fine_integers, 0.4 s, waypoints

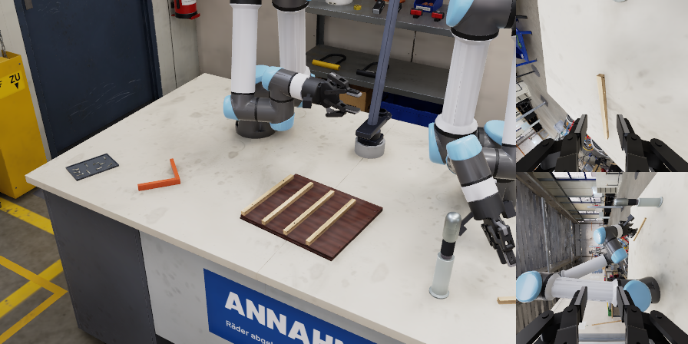R 250 31 299, 9 100 0, 0 0 -100, 42. L 438 533 94, 27 57 -77, -73 -40 -55, 42. Camera 1658 631 1026, -71 -46 -54, -54 84 -2
24951,3134,29877,-15709,679,-681,4174,43849,53257,9398,-21833,11259,372,4176

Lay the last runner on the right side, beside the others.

24938,3129,29882,-15708,673,-675,4174,43522,55638,6539,-21971,9971,-109,4176
